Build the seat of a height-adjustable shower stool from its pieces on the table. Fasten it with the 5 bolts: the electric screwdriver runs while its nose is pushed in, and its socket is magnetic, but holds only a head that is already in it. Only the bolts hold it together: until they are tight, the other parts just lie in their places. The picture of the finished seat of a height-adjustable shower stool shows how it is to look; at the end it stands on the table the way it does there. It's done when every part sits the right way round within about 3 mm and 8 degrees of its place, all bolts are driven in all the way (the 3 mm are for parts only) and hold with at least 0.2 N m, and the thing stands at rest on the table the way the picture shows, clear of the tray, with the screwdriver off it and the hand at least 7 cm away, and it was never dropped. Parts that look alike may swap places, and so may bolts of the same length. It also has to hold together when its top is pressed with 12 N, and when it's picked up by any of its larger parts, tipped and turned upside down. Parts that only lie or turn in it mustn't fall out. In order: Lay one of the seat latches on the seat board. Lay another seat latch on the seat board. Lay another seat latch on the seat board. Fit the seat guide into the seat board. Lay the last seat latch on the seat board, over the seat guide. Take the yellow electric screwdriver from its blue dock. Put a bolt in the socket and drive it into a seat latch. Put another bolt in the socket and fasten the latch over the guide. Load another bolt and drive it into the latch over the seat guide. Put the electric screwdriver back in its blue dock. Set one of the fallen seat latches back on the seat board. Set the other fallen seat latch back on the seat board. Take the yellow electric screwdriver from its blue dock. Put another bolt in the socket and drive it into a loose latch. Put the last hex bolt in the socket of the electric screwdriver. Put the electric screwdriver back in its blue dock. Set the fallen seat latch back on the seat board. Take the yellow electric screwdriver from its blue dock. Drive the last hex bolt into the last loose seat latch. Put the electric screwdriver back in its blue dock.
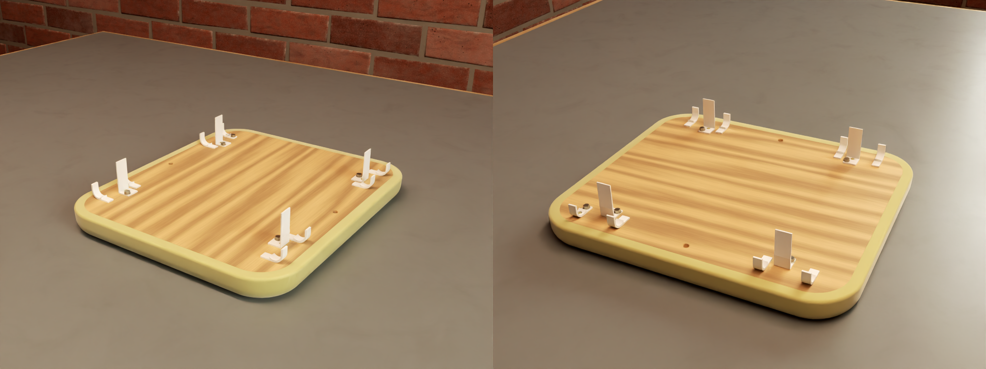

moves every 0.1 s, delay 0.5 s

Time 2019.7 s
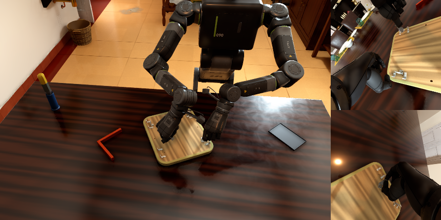C542 R503711432498596529426518436000t518540606i519550607m506545563r489543556l478542551e488666508 L549714438500600499558501581012t517473606i517433608m506457574r490460566l479461560e637663486

R492501499489515505500
R494506498490513504500
R495512498492510503500
R497516500495506502500
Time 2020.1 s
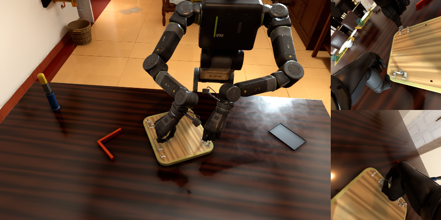C542 R499712430496599514413504452000t518540606i519550607m506545563r489543556l478542551e487668510 L549714438500600499558501581012t517473606i517433608m506457574r490460566l479461560e637664486

R499518501
R501514501499500501500
R501505501
hold
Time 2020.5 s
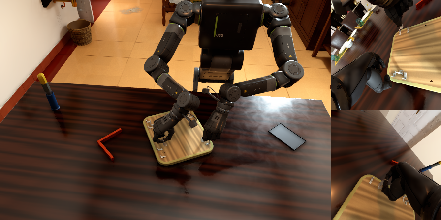C542 R495714428491600498405491471000t518540606i519550607m506545563r489543556l478542551e489671511 L549714438500600499558501581012t517473606i517433608m506457574r490460566l479461560e637664486

hold
hold
hold
hold
